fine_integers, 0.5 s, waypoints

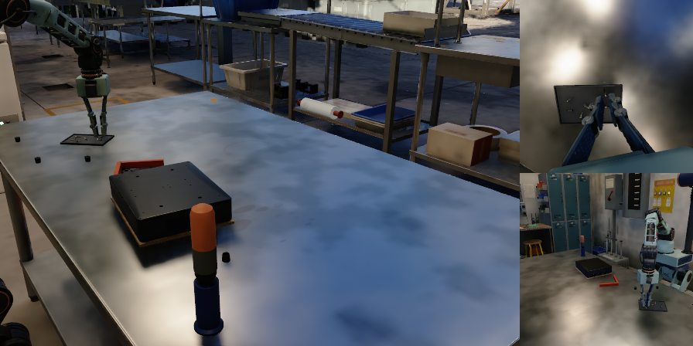R 590 305 33, 0 -1 -100, 87 -49 1, 13. Base. Camera 83 -1298 532, 55 74 -38, 80 -59 -1
59011,30488,3258,27062,15814,-17,1287,0,0,0

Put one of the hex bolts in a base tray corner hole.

58995,30475,2479,27064,15810,-22,1282,0,0,0
